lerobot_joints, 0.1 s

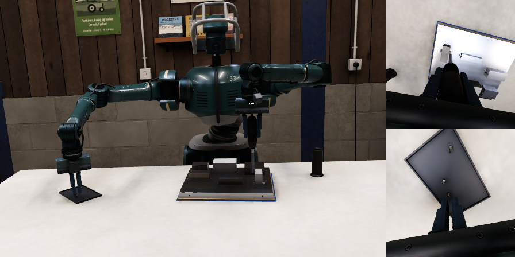R joints 97 57 -118 62 -75 73 156, 522 -492 794, 0 1 -100, -43 90 0, 7. L joints 104 32 -91 93 -78 96 -122, 474 121 965, 0 0 -100, -6 -100 0, 33. Torso joints 297. Base. Camera 1792 35 1279, -97 -8 -21, -8 100 -5
{"right_j1.pos": 97.3, "right_j2.pos": 57.3, "right_j3.pos": -118.1, "right_j4.pos": 61.7, "right_j5.pos": -75.2, "right_j6.pos": 72.6, "right_j7.pos": 155.7, "right_grip.pos": 7, "left_j1.pos": 104.3, "left_j2.pos": 31.6, "left_j3.pos": -91.1, "left_j4.pos": 93.0, "left_j5.pos": -77.6, "left_j6.pos": 95.9, "left_j7.pos": -121.6, "left_grip.pos": 30, "t1.pos": 296.9, "forward.pos": 0.0, "left.pos": 0.0, "turn_left.pos": 0.0}

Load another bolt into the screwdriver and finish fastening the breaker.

{"right_j1.pos": 97.0, "right_j2.pos": 57.2, "right_j3.pos": -118.1, "right_j4.pos": 61.6, "right_j5.pos": -75.2, "right_j6.pos": 72.4, "right_j7.pos": 155.7, "right_grip.pos": 8, "left_j1.pos": 104.3, "left_j2.pos": 31.5, "left_j3.pos": -91.0, "left_j4.pos": 93.0, "left_j5.pos": -77.5, "left_j6.pos": 95.9, "left_j7.pos": -121.5, "left_grip.pos": 14, "t1.pos": 297.0, "forward.pos": -0.1, "left.pos": 0.2, "turn_left.pos": 0.0}
